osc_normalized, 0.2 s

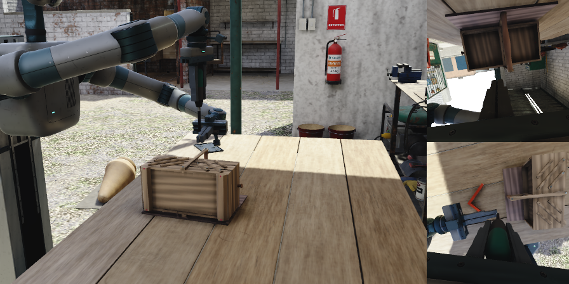R 570 123 1087, 0 0 -100, -34 -94 0, 32. L 570 136 936, 0 -100 -7, 100 0 0, 2. Base. Camera 962 -1292 1329, -23 94 -26, 97 23 -2

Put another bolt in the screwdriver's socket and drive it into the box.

[0.001, 0.000, -0.007, 0.000, 0.000, 0.000, 0.65, 0.000, -0.003, 0.001, 0.000, 0.000, 0.000, 1.00, 0.000, 0.000, 0.000]
